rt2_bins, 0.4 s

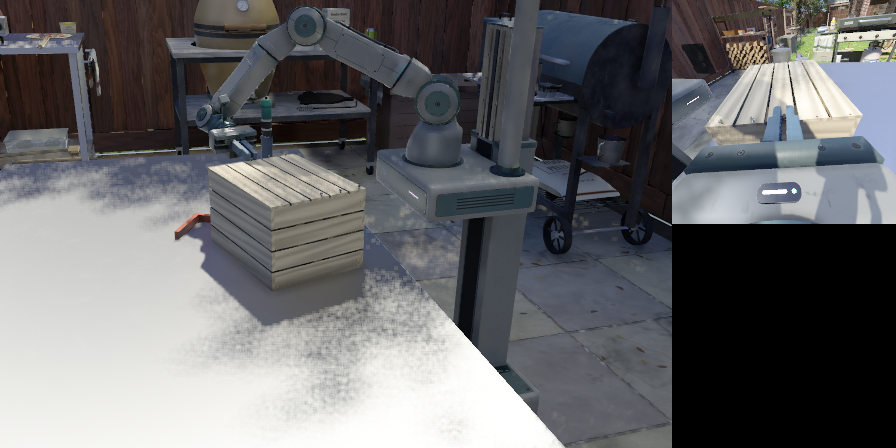R 553 -4 203, -26 95 -18, 97 26 0, 6. Base. Camera 855 1555 662, -30 -88 -37, -95 31 2

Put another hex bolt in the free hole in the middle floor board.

0 128 128 128 128 128 128 206 128 128 128
